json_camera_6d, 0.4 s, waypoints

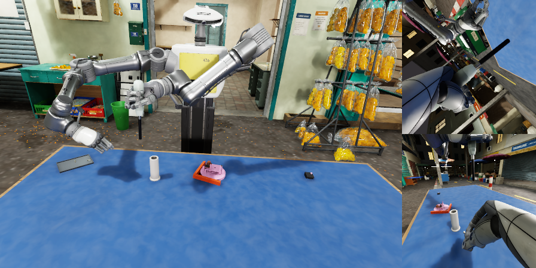R -386 62 949, 46 56 69, 75 18 -64, 0, tips 19 45 122, 20 57 123, 7 49 67, -11 47 60. L -214 -90 700, -13 46 -88, 99 -2 -15, 0, tips 19 -51 132, 17 -66 134, 7 -41 78, -9 -36 72. Base. Camera 628, 5 -90 -43
{"right": {"position": [-0.386, 0.062, 0.949], "rotation": [0.480, -0.811, 0.336, 0.747, 0.176, -0.641], "gripper": 0.000, "thumb": [0.019, 0.045, 0.122], "index": [0.020, 0.057, 0.123], "middle": [0.007, 0.049, 0.067], "ring": [-0.011, 0.047, 0.060]}, "left": {"position": [-0.214, -0.090, 0.700], "rotation": [0.094, 0.886, 0.455, 0.988, -0.025, -0.155], "gripper": 0.000, "thumb": [0.019, -0.051, 0.132], "index": [0.017, -0.066, 0.134], "middle": [0.007, -0.041, 0.078], "ring": [-0.009, -0.036, 0.072]}, "base": [0.000, 0.000, 0.000]}

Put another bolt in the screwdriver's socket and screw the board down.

{"right": {"position": [-0.308, 0.067, 0.923], "rotation": [0.433, -0.895, 0.109, 0.594, 0.192, -0.781], "gripper": 0.000, "thumb": [0.019, 0.051, 0.119], "index": [0.020, 0.053, 0.121], "middle": [0.007, 0.049, 0.068], "ring": [-0.011, 0.046, 0.060]}, "left": {"position": [-0.213, -0.090, 0.699], "rotation": [0.093, 0.883, 0.460, 0.988, -0.024, -0.155], "gripper": 0.000, "thumb": [0.018, -0.052, 0.132], "index": [0.017, -0.066, 0.134], "middle": [0.007, -0.042, 0.074], "ring": [-0.011, -0.040, 0.066]}, "base": [0.000, 0.000, 0.000]}
